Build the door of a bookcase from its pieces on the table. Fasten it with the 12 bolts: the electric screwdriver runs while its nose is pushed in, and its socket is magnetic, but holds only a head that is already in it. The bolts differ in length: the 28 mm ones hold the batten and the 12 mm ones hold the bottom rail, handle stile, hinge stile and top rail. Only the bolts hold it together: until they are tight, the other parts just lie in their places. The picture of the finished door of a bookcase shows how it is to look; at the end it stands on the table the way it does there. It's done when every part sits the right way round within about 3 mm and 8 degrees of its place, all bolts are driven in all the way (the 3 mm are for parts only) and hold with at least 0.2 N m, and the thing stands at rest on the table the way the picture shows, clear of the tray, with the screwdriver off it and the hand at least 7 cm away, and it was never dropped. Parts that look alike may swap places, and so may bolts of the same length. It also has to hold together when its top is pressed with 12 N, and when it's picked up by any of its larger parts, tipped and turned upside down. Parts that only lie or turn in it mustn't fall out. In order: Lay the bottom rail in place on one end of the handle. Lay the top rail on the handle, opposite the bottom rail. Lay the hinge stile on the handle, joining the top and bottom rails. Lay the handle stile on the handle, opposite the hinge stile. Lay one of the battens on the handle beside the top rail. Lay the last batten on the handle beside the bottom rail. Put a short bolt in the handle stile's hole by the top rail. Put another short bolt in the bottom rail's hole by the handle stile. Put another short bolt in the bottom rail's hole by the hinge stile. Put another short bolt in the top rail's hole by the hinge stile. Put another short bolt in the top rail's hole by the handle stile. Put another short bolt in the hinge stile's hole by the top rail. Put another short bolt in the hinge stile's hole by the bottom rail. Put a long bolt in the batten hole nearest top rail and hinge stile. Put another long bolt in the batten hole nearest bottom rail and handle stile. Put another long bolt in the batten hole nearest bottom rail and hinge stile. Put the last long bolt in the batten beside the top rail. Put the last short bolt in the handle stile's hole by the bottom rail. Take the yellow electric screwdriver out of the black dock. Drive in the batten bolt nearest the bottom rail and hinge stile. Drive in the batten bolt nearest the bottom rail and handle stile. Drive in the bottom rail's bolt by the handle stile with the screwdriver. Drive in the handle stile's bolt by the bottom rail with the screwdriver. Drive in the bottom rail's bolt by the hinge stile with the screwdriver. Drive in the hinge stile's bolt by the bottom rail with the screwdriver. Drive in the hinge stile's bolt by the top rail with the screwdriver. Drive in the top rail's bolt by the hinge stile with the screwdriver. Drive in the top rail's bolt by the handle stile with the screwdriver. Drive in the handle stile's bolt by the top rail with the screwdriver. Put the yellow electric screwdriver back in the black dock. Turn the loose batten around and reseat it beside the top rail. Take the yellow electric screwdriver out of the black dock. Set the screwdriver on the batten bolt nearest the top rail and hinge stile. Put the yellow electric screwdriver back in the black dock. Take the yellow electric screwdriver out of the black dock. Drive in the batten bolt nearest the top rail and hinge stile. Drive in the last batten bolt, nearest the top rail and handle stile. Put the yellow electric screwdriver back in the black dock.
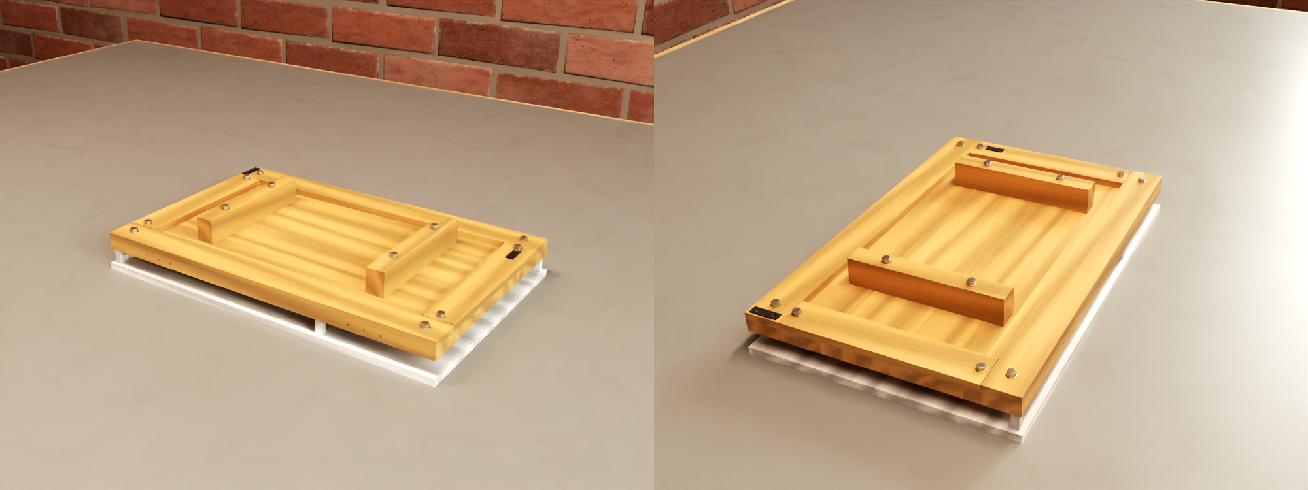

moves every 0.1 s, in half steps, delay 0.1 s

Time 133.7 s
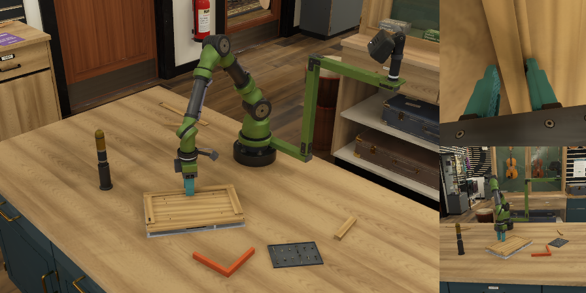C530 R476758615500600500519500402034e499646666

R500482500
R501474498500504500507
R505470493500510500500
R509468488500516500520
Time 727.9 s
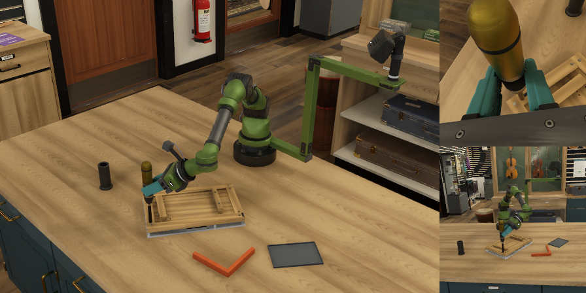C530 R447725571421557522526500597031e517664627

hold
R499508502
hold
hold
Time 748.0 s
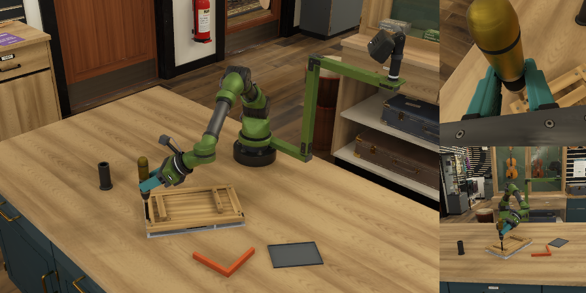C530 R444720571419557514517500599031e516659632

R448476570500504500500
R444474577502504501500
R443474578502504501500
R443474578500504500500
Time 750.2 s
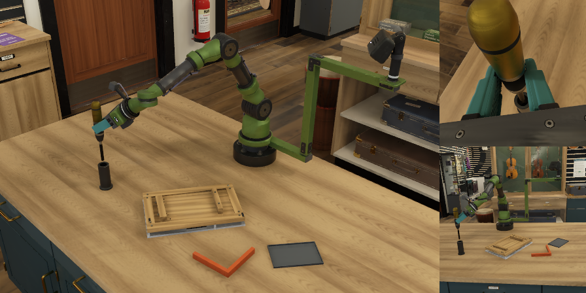C530 R400705632421557522526500596031e505644661

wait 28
R500500500
R500506500
R501516498
R501524498
R501534498
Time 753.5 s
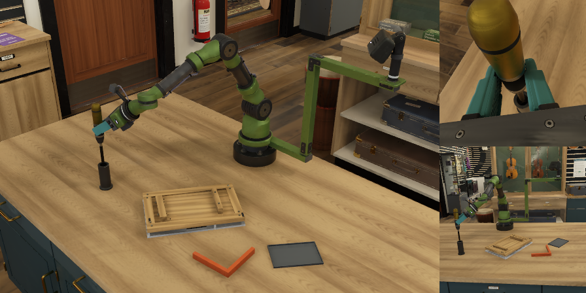C530 R400708632421557522526500596031e505645660

R500544500
R502550501e484512491
R502552501
R502550501
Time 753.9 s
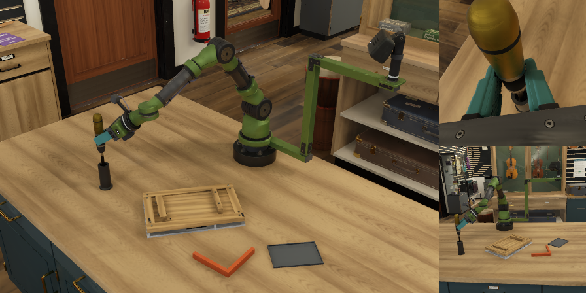C530 R400717632421557522526500596031e502647658

R501546498
R501538498
R500532500
R499524502
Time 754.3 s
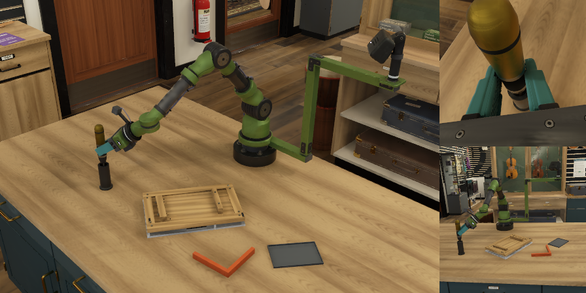C530 R400727632421557522526500596031e499650655

R500518500
R500512500
R500508500
R500504500
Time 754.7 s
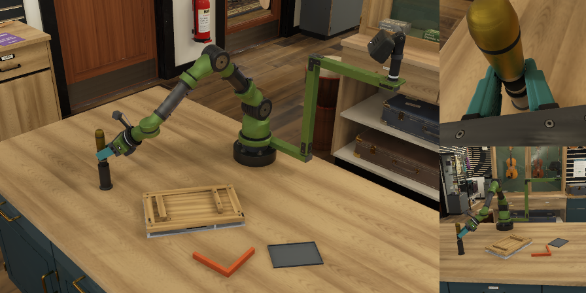C530 R400731632421557522526500596031e498652653

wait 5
R500500500500500500519
hold
hold
hold
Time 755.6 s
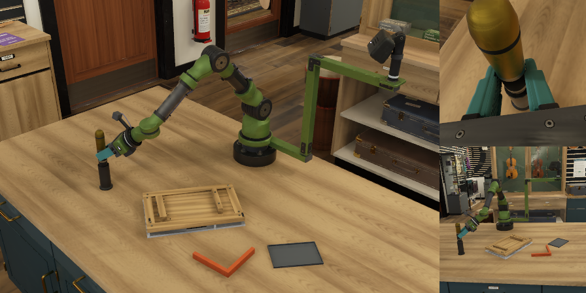C530 R400731632421557522526500596032e498652653

hold
hold
R503500499
R507500499
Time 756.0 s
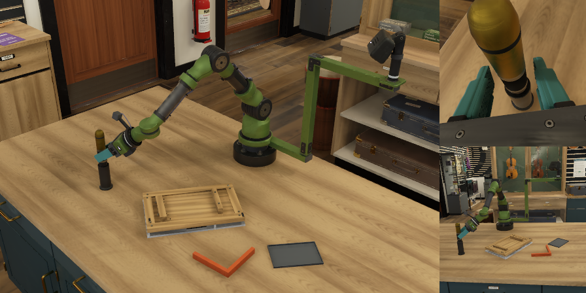C530 R400731632421557522526500596050e498652653

R516498498500500500505
R528496494
R539492488500500500517
R548482487
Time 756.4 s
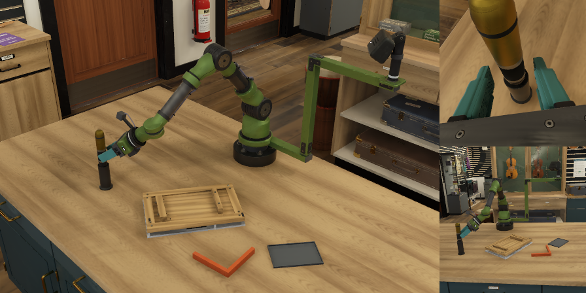C530 R404731631421557522526500596050e500651653

R555470486501500498532
R553458487
R546450488500500500520
R539452490
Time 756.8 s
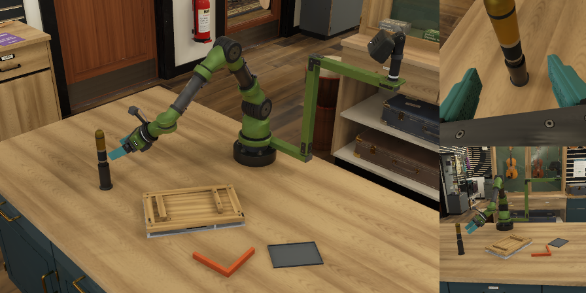C530 R416723628421557522526500597089e508645656

R527460491
R515478495
hold
hold
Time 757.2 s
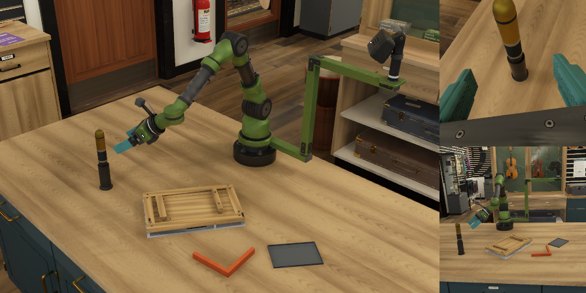C530 R421716626421557522526500597094e513642659

hold
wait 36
R503500499499502497500
R507504494
R514510486499506493500
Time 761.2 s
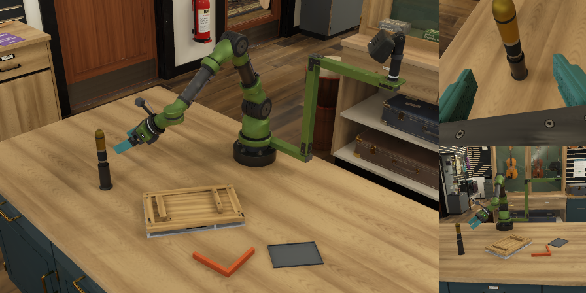C530 R421717626422558522527500596094e513642659

R522516477496510488500
R532524468494516483500
R540530458493518480500
R546532454490520477500
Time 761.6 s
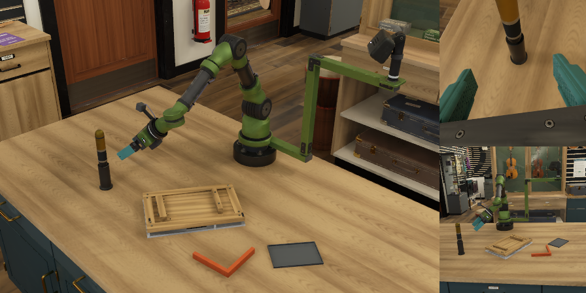C530 R426721621430566527536500593094e512643656

R549532453488522476500
R547534452487522478500
R547534452487522478500
R547532452487522478500
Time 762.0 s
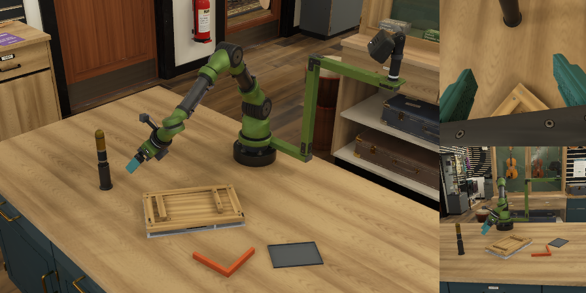C530 R437728610447579530550500587094e509648650

R548532450486522477500
R548532450485520479500
R545530451486520481500
R541526456487518484500
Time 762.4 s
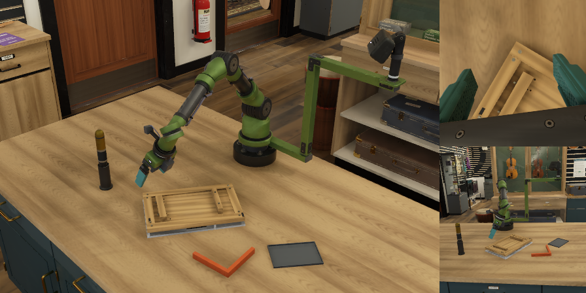C530 R447735600465589529563500577094e506653645

R534522464488514487500
R522514477491510490500
R509506488495506496500
R501502496498502499500
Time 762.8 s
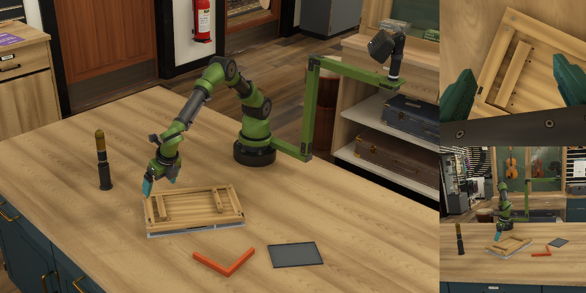C530 R453739593476594525571499571094e504656641

hold
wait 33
R500500500500500500497
R500500500497502497500
R502502501493504495489
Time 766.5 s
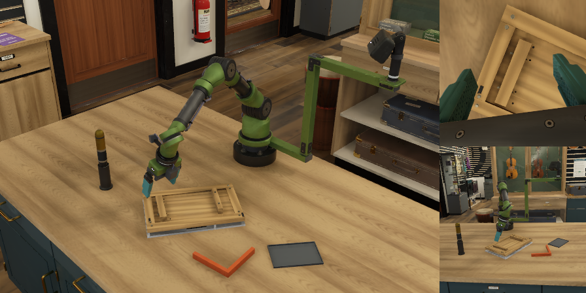C530 R453739593476594524571500571094e503656641

R503504499490508492500
R503506499486510488488
R503506497481514484500
R503508497478516480489
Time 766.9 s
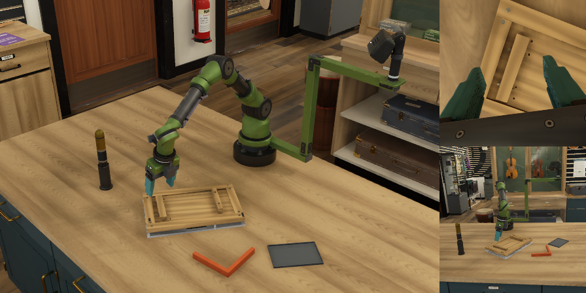C530 R454740593485597517575500566071e501656644

R503508497476518480500
R503508497475518481488
R504506495473518483500
R502506494473518483490
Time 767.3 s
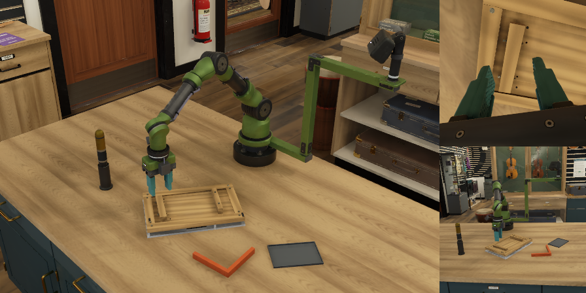C530 R455742592500600500583500555048e497655649

R502506494473518483500
R502506494472518484495
R501506496471518486500
R500504496471516486500
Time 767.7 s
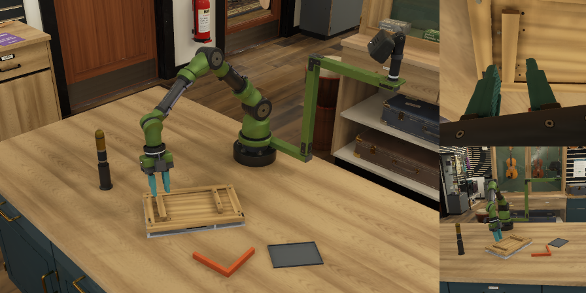C530 R455743591510597478590500543033e493653657

R500504496470516488500
R500504494470518488500
R500506496471518491500
R497510497475516492503
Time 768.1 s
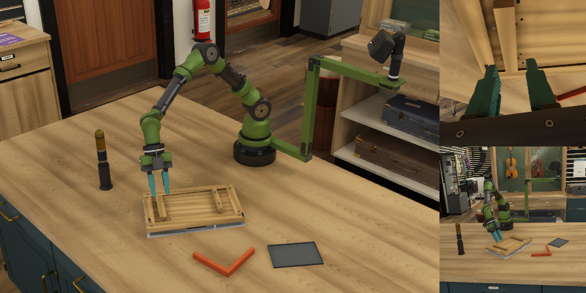C530 R455744589514589456595500531033e489652665

R497516497481512494500
R499522497485508494500
R500526500491504496500
R500524500496502499495
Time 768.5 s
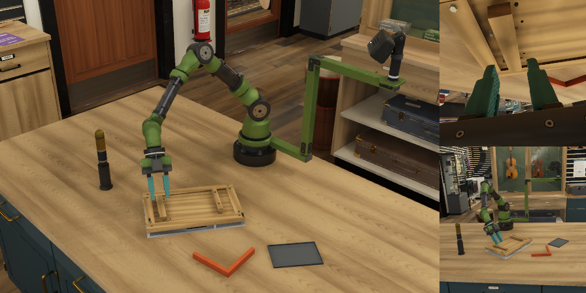C530 R455748589514581443597499523036e485654671

R502516501
hold
R500500500500500500505
hold
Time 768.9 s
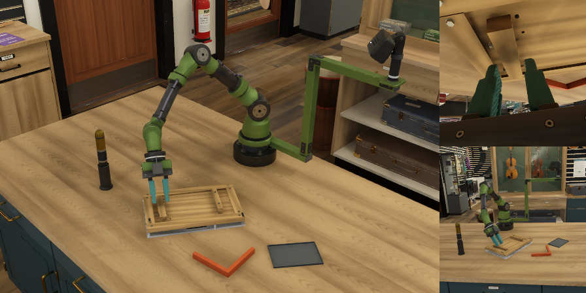C530 R455751589514581443597499523031e482656672

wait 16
R500502500
R500506500
R500510500
R500512500
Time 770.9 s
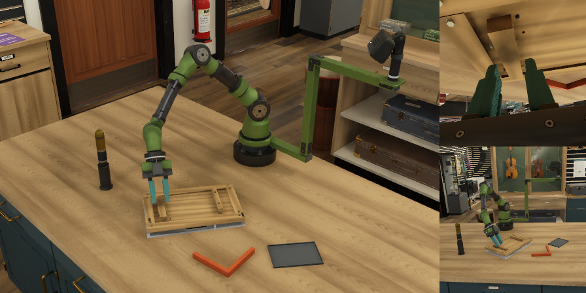C530 R455751589514581443597499523031e482657672

R500514500
R500514500
hold
R500502500
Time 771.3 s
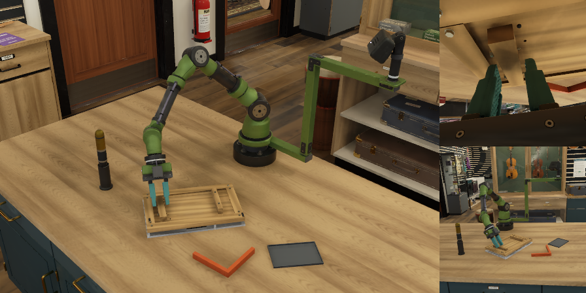C530 R455754589514581443597499523031e481658672

R500500500499500502469
hold
hold
hold
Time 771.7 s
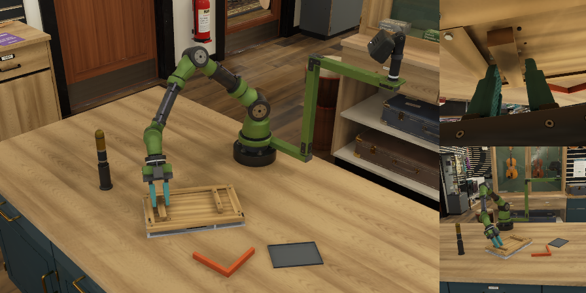C530 R455754589514581442597500523031e481658672

hold
hold
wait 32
R500496500
R500490500
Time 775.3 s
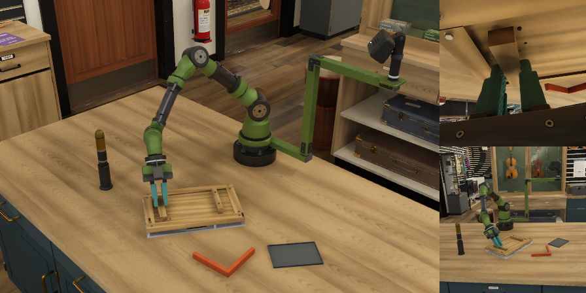C530 R455754589513581442597500523021e481658672

R500482500
R502476501503498499500
R506472502506494500500
R508470501511488504500
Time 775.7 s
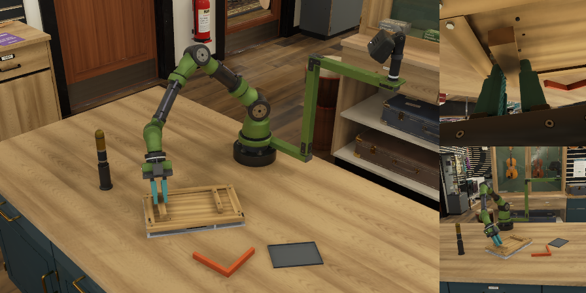C530 R455751589514581443597500523021e482656672

R514472503517482507500
R517474507520478508500
R518474509524474510500
R518476509524474510500
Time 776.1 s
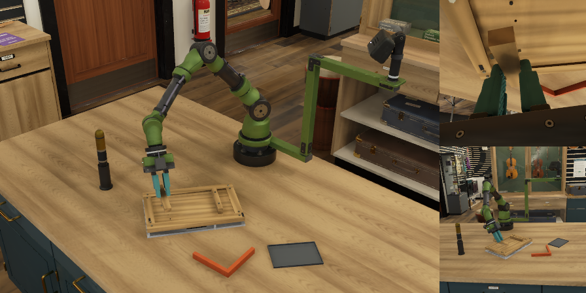C530 R458744590517588455594501535021e488652668

R520476508523474512500
R520478508523472513500
R519478507524472516500
R516482509522472515500
